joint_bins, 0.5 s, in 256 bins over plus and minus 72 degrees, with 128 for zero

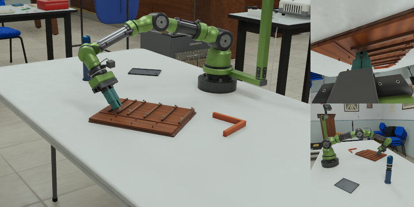R joints 10 68 10 44 -10 104 25, 543 54 40, -22 56 -80, -93 -38 0, 6. Camera 1341 1396 598, -55 -76 -33, -81 58 2

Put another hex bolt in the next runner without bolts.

128 128 128 129 128 127 128 0
